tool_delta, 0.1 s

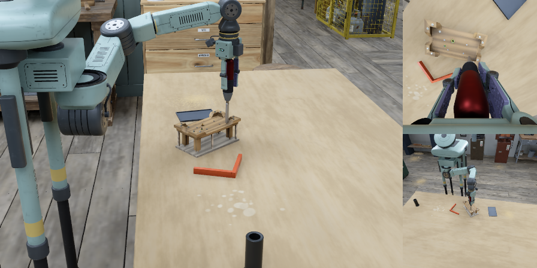R 88 540 1633, 0 100 0, 57 0 82, 35. Base. Camera 760, 0 41 91, 100 0 0

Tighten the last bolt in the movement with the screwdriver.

R500500506500500500465 B500500500
